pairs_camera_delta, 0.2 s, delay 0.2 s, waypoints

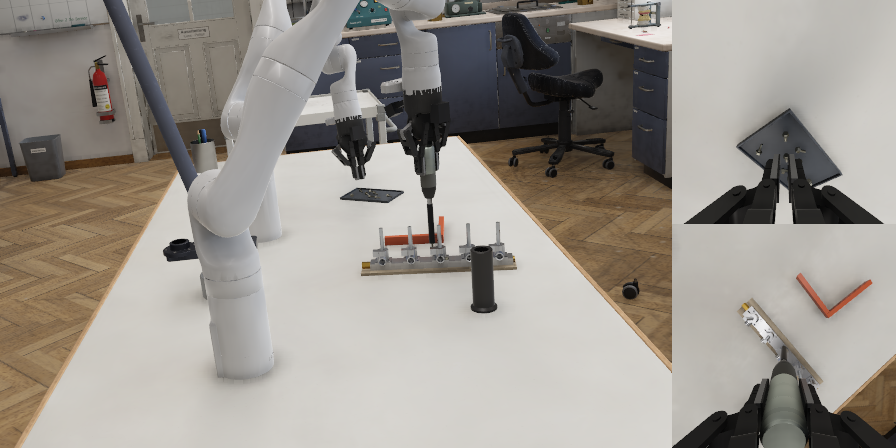R 181 -126 1592, 10 95 31, 73 -28 62, 32. L 62 -147 2202, 19 98 7, 93 -20 32, 8. Camera 623, -10 -94 -31

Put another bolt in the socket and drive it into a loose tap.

R: rotation rx=+0.5 ry=-0.1 rz=+0.0 grip=-10 | L: position x=+0 y=+2 z=+1 rotation rx=+0.0 ry=+0.1 rz=+0.0 grip=+1
